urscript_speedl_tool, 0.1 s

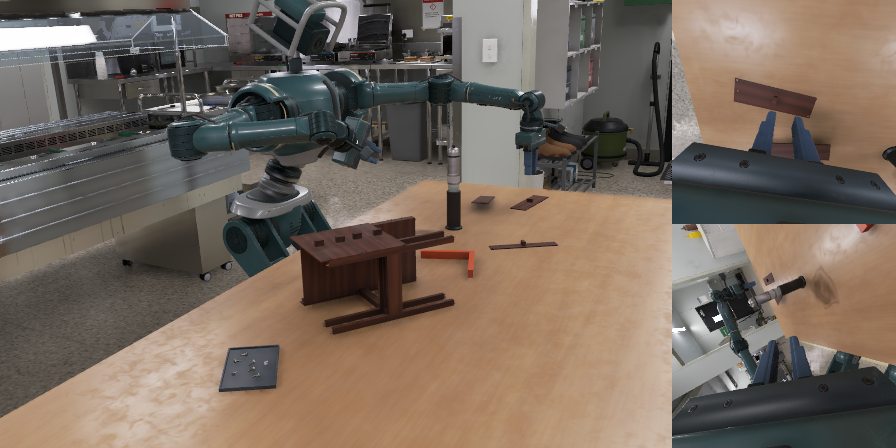R 75 333 1647, 56 46 69, -38 88 -28, 17. L 570 484 2038, 1 100 0, -63 1 -78, 24. Base. Camera 595, -2 29 96, 100 5 0

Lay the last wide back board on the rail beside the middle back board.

speedl(in_tool([0.000, 0.000, 0.000, 0.00, 0.00, 0.00]), a=5) # right
rq_move(215) # right
speedl(in_tool([0.000, 0.000, 0.000, 0.00, 0.00, 0.00]), a=5) # left
rq_move(200) # left
set_base([0.000, 0.037, 0.00])
